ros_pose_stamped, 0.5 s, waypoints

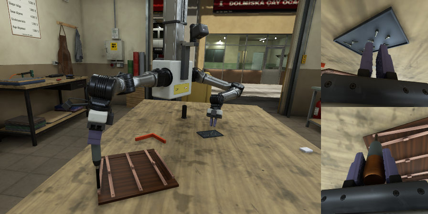R 323 -880 976, -11 -17 -98, -80 60 -1, 30. L 381 -49 818, 9 -37 -93, 98 22 1, 11. Base. Camera 848 -1181 1235, -61 75 -25, 77 64 2
right_pose: {position: {x: 0.3225, y: -0.8795, z: 0.9759}, orientation: {x: 0.445, y: -0.890, z: 0.052, w: 0.088}}
right_gripper: {position: 0.0302}
left_pose: {position: {x: 0.3811, y: -0.0488, z: 0.8179}, orientation: {x: 0.614, y: 0.766, z: -0.118, w: 0.152}}
left_gripper: {position: 0.0105}
base: {forward: 0.0000, left: 0.0000, turn_left: 0.000}

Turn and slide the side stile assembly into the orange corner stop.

right_pose: {position: {x: 0.3233, y: -0.8794, z: 0.9706}, orientation: {x: 0.445, y: -0.890, z: 0.052, w: 0.088}}
right_gripper: {position: 0.0002}
left_pose: {position: {x: 0.3809, y: -0.0492, z: 0.8181}, orientation: {x: 0.615, y: 0.765, z: -0.118, w: 0.151}}
base: {forward: -0.0005, left: -0.0003, turn_left: 0.000}
